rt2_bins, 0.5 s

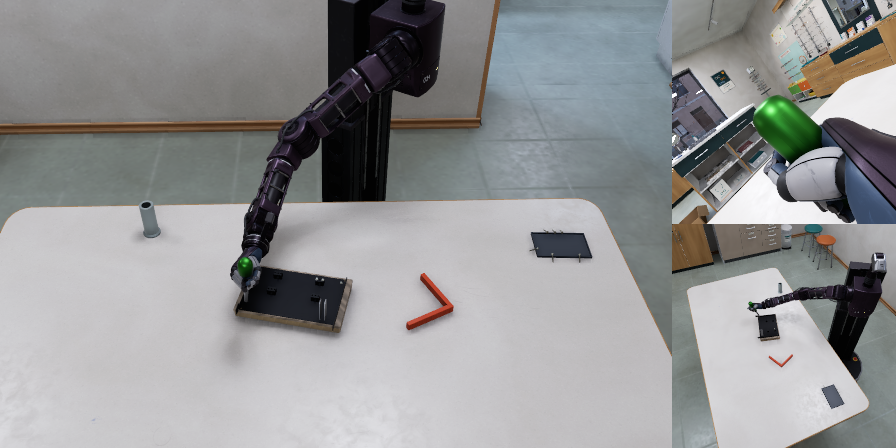R 107 -819 177, 86 -46 -23, -47 -88 4, 0, tips 30 54 86, 17 31 58, 5 29 58, -8 26 54, -19 25 52. Base. Camera 819 -1646 1328, -39 64 -66, 85 53 1

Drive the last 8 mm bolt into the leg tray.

0 127 125 122 128 128 128 255 128 128 128 128 128 128 128 128 128 128 127 127 128 128 128 128 128 128
